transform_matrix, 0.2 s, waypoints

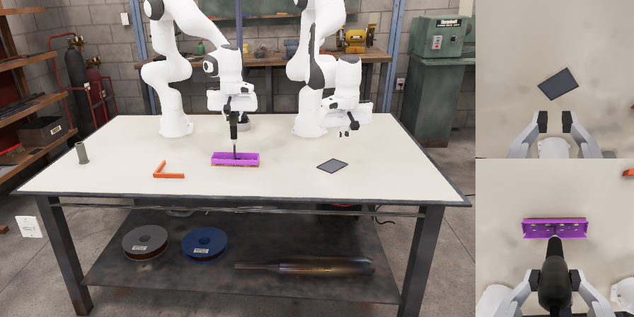R 435 24 213, 2 -1 -100, -7 -100 1, 35. L 498 458 170, -1 0 -100, 23 -97 0, 18. Camera 1770 240 674, -89 -14 -43, -13 99 -5
right matrix: 0.997 -0.067 0.022 0.435 -0.067 -0.998 -0.011 0.024 0.023 0.009 -1.000 0.213; gripper: 0.035
left matrix: 0.974 0.225 -0.006 0.498 0.225 -0.974 0.000 0.458 -0.005 -0.001 -1.000 0.170; gripper: 0.018

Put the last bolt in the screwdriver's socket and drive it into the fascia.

right matrix: 0.997 -0.068 0.022 0.434 -0.068 -0.998 -0.001 0.023 0.022 0.000 -1.000 0.205; gripper: 0.000
left matrix: 0.974 0.225 -0.006 0.498 0.225 -0.974 0.000 0.458 -0.006 -0.001 -1.000 0.170
